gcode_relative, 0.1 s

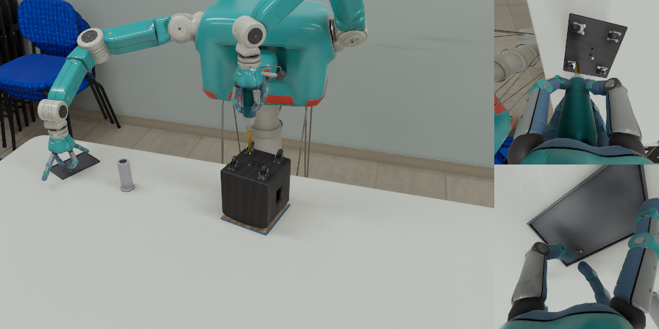R 362 -620 786, 0 0 -100, 28 96 0, 11, tips 0 -12 111, 96 0 109, 0 12 111, -96 0 109. L 400 21 1086, 0 0 -100, 79 61 0, 26, tips 0 20 122, 20 0 122, 0 -20 122, -21 0 122. Base. Camera 1589 264 1693, -82 -17 -55, -20 98 -1

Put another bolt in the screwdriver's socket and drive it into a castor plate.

T1 G91 G1 X0.0 Y0.0 Z0.0 A0.0 B0.0 C0.0 S11.0
T2 G91 G1 X-0.5 Y-0.2 Z-0.9 A0.0 B0.0 C0.0 S11.3
